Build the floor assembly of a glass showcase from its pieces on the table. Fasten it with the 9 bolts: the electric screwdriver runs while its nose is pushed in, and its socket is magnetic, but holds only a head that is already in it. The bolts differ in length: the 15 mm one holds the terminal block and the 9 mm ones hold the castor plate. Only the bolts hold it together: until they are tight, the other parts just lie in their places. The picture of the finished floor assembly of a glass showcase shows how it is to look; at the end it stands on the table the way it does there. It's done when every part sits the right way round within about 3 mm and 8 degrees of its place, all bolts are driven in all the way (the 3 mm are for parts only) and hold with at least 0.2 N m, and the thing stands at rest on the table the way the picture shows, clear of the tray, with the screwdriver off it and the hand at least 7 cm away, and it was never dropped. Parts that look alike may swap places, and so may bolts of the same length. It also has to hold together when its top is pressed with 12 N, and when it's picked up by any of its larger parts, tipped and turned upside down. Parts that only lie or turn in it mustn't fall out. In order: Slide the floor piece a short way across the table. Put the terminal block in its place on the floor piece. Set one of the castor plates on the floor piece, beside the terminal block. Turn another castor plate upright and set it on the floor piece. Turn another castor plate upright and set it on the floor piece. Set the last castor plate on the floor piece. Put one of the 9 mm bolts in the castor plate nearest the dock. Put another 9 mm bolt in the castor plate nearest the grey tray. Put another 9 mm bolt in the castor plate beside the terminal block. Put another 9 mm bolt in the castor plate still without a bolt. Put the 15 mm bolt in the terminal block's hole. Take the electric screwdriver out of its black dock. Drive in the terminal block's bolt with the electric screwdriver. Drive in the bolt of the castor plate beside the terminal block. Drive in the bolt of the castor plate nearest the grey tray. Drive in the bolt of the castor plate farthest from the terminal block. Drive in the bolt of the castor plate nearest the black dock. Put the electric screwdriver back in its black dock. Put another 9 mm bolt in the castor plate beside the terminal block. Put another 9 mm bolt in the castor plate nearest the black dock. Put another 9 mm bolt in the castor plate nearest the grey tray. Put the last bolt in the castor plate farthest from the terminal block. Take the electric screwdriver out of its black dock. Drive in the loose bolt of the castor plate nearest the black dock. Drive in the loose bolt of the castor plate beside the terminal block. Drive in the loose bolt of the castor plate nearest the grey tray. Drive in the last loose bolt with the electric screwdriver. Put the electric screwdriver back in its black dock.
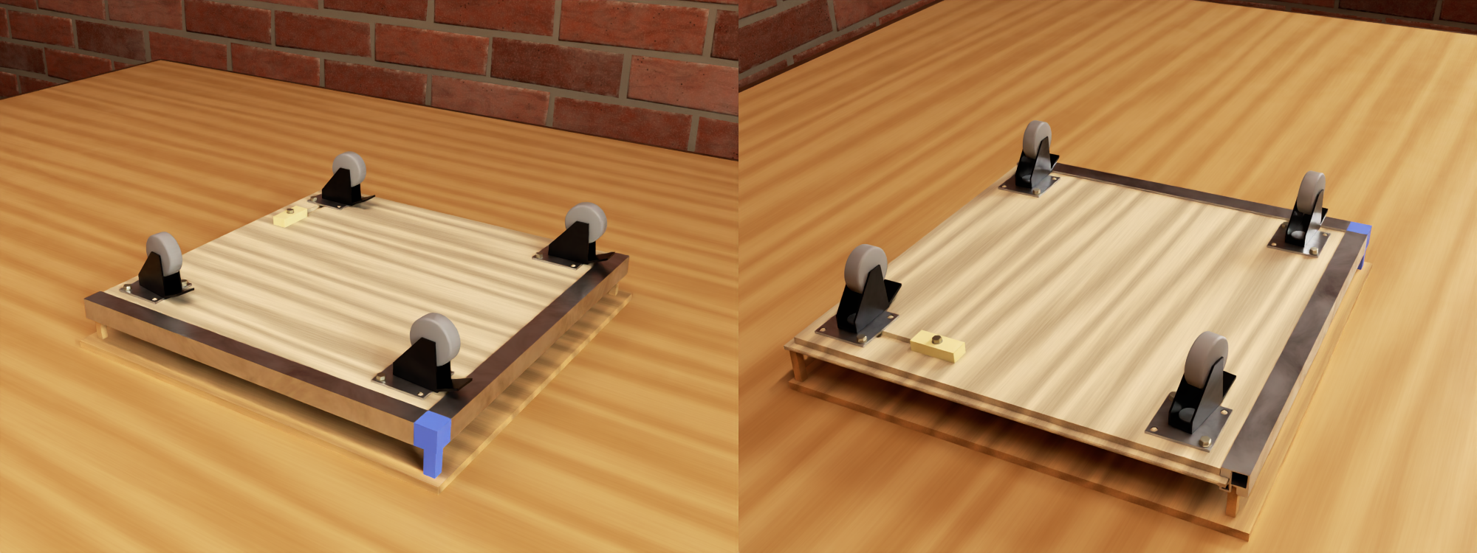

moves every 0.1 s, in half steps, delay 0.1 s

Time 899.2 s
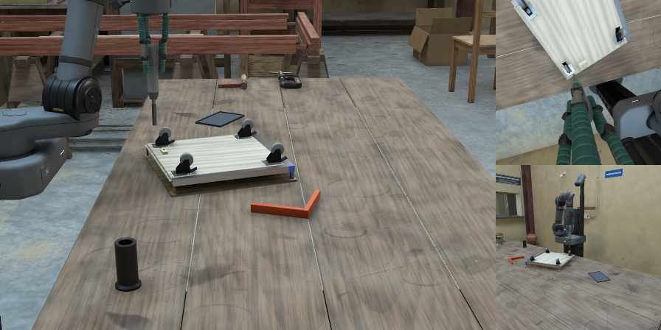C520 R437606723499600498550499413033e412541672

R501502506499500502500 B499537500
B499546500
R502500501 B499553500
B499559500
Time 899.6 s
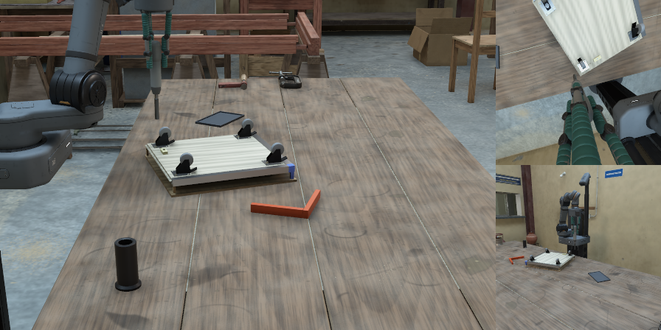C520 R437606741498600497550499413033e412541687

B498563500
B499565500
B499564500
B498562500
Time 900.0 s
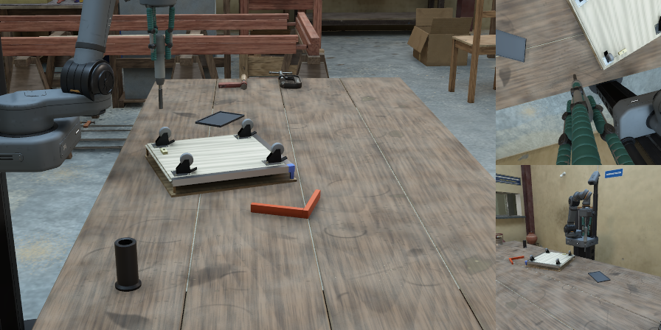C520 R436607769498600497550498413033e412541715

B499558500
B499553500
R501498498 B499546500
B500537500
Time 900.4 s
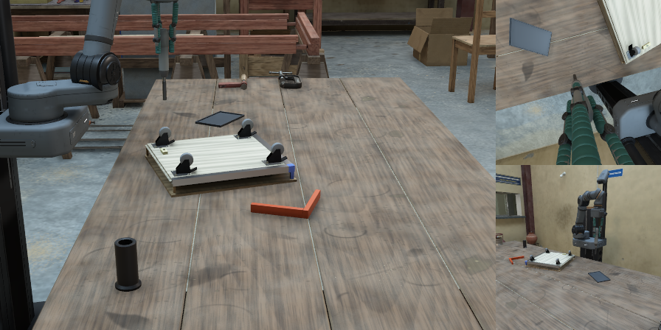C520 R435607795498600497550498413033e411541741

B499526500
B499516500
hold
hold
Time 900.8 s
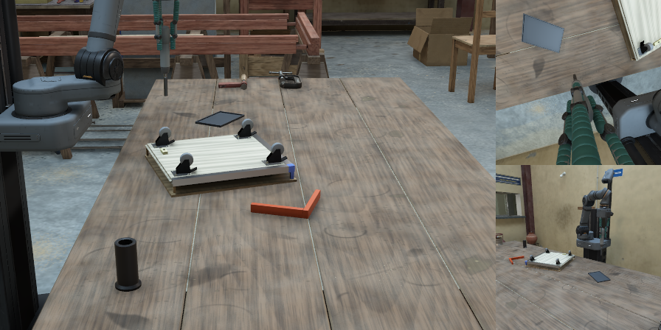C520 R435606805498600497550498413033e411541754

hold
hold
hold
hold
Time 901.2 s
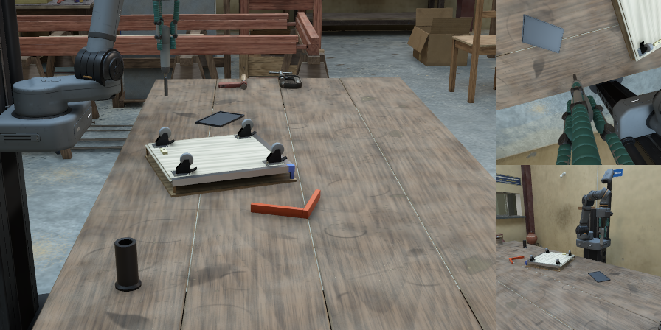C520 R435606804498600497550499413033e411541753

hold
hold
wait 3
R503498497500506500500
R506498492500512500500
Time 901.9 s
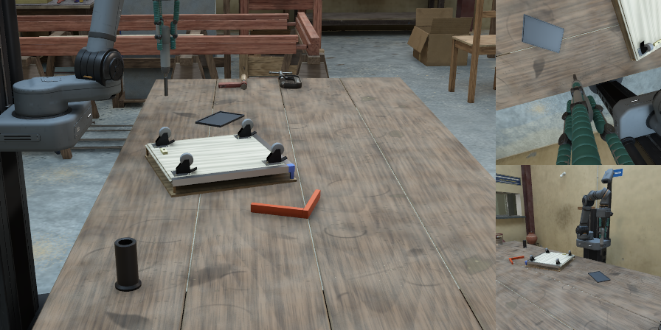C520 R435606804498600497550499413033e411541754

R514498483500522500500
R519498477501532498500
R525498469501544498500
R532496461500556497500
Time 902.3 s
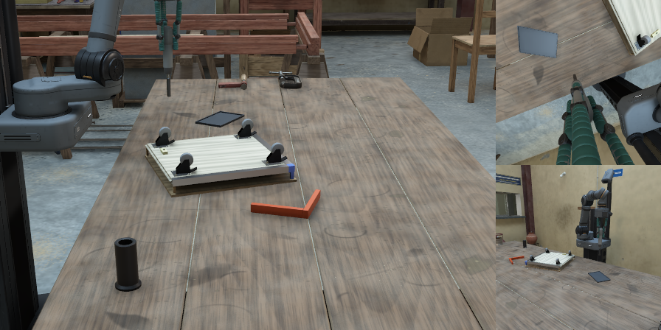C520 R438606801498600498535498406033e412541751

R535494457500562497500
R534496455500564500500
R534498455501564498500
R535498457500566497500
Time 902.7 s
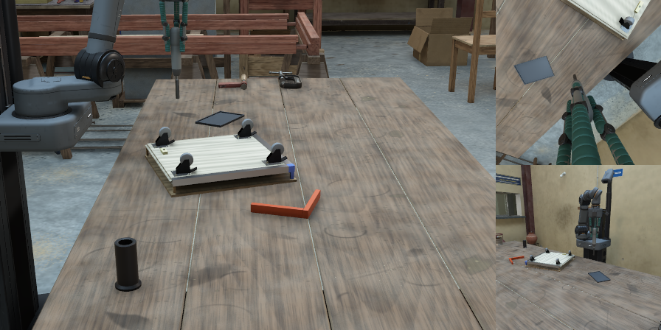C520 R445606792498600498489498401033e413540745

R535498457500566497500
R535498457500566497500
R534496455500564500500
R534496455500564500500
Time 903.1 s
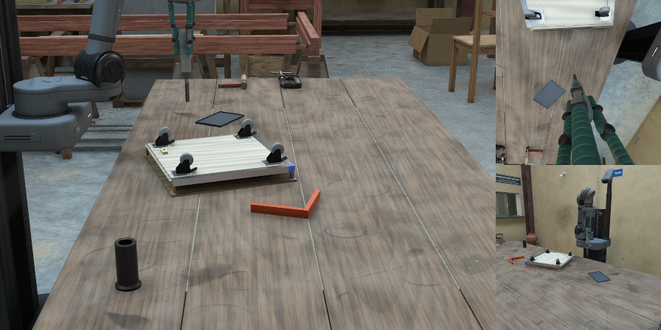C520 R454606783499600499442499419033e414539740

R535498457501566498500
R537498455500566497500
R535496454501566498500
R534496455501566498500
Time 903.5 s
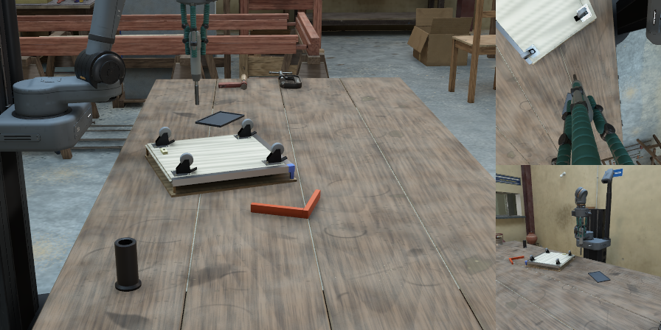C520 R460606774499600500412499452033e416539736

R534496455500564500500
R537496455500564500500
R537496455500566500500
R534496455500566497500
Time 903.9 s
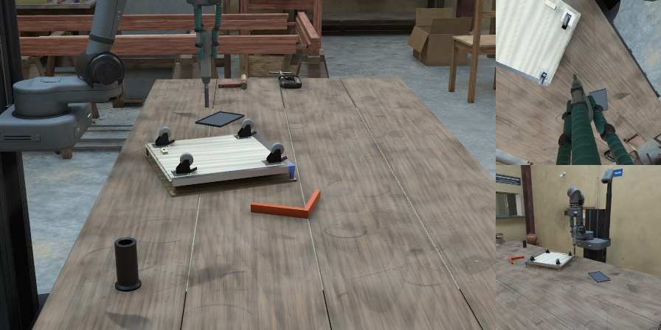C520 R470605763499600501400499507033e419539734

R533498457500564497500
R535500457500564500500
R537498455500566500500
R537498455500566500500
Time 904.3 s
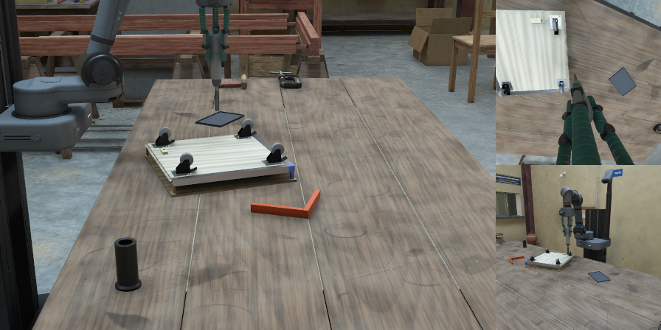C520 R477605753500600502416499555033e423540732

R533500457501564498500
R531504458501560498500e524508481
R529512464500550500500
R523524472500540500500
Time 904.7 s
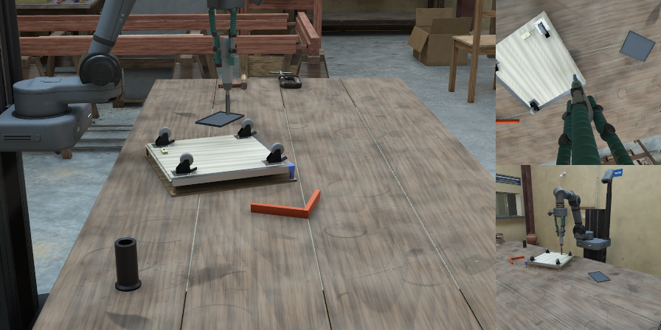C520 R485606744500600502452498588033e428542729

R514532483501528498500
R508534491500518500500
R504532495500510500500
R500530500
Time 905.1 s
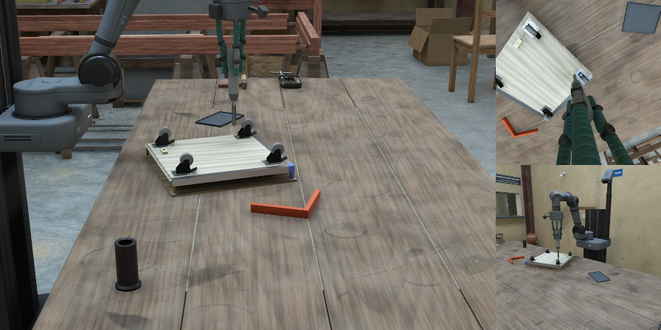C520 R489613739500600503474497597033e430543727

R497518500
R497508500
hold
hold
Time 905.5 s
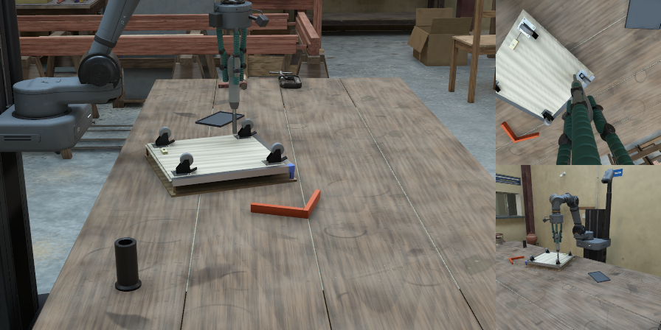C520 R489618739501600503476497597033e430543727

hold
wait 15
R500498500
R504500501
R506500502
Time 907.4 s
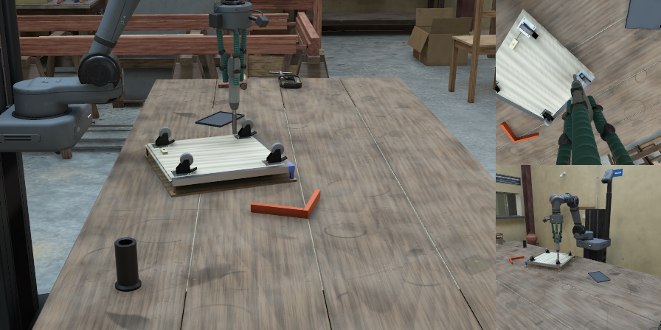C520 R489618739500600503476497597033e430543727

R506502505
R508502506
R506500505
R505500504
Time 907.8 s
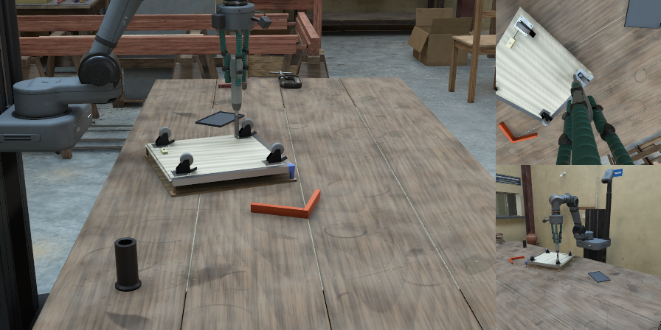C520 R491618740500600503476497597033e432543728

R502500501
R500500500
R498502499
R500504500
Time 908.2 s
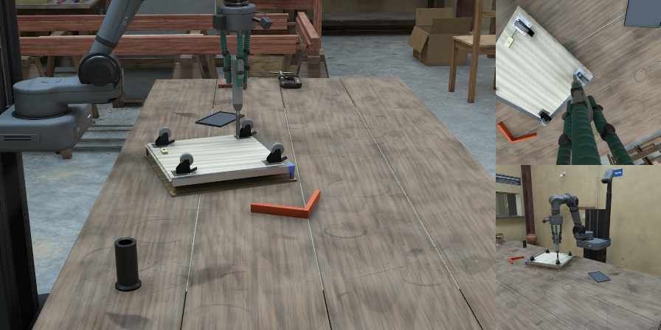C520 R491619740500600503476497597033e432544728

R500504500
R499504502
R497502500
R500498500
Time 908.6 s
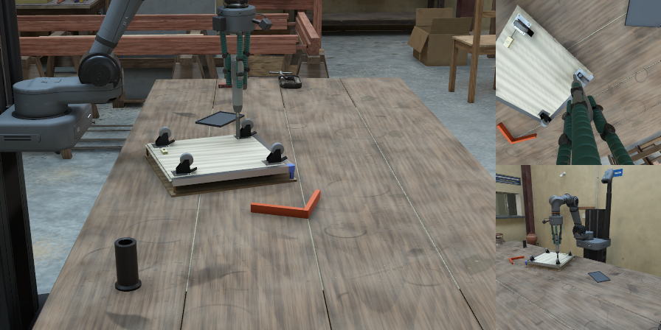C520 R491620740501600503476498597033e432544728

hold
hold
hold
hold
